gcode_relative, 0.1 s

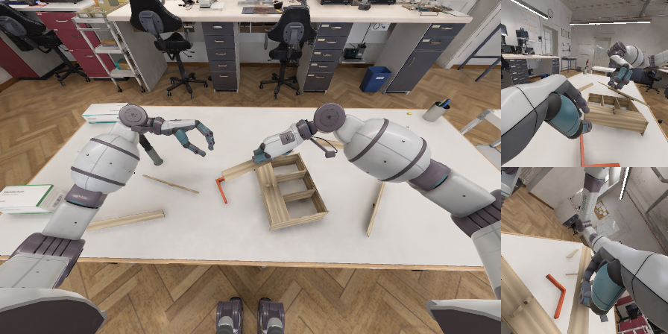R 547 -29 236, 22 45 -87, -47 83 31, 0, tips 24 45 133, 27 68 136, 9 56 79. L 602 185 227, -37 -58 -72, -60 74 -29, 17, tips 22 -39 153, 30 -77 154, 6 -77 154. Base. Camera 166 1 713, 59 1 -81, 2 -100 0

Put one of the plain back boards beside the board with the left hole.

T1 G91 G1 X-0.7 Y-6.1 Z-5.4 A-1.2 B0.7 C-4.0 S0.0
T2 G91 G1 X-8.0 Y12.5 Z-7.7 A2.9 B1.8 C2.3 S16.6
